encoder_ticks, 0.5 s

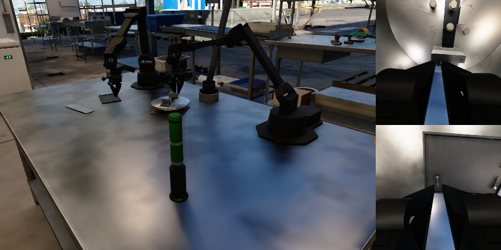R joints 26 4 124 0 52 -145, 343 -332 35, 0 0 -100, -16 -99 0, 12. L joints 79 39 61 -1 82 112, 167 -44 65, 1 3 -100, 55 -83 -2, 8. Camera 915 945 438, -58 -71 -40, -77 64 -3
2345,2089,3464,2047,2639,399,12,2943,2496,2741,2036,2975,3326,8

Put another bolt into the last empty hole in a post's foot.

2345,2120,3478,2046,2593,402,12,2943,2496,2741,2036,2975,3326,0
